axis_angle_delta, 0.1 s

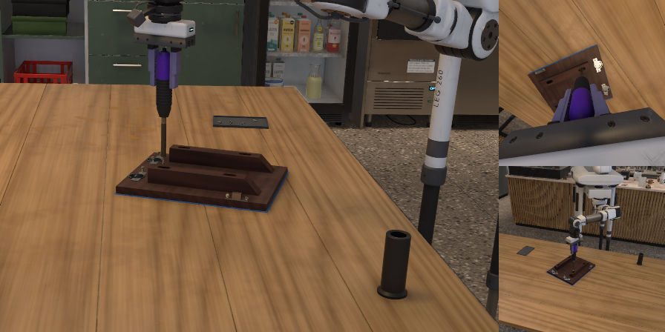R 760 -285 231, -1 0 -100, 61 -79 0, 31. Base. Camera 1482 1165 591, -51 -80 -31, -85 53 5

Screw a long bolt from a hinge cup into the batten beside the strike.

position: -0.2 -0.1 -0.5; gripper: 0.0
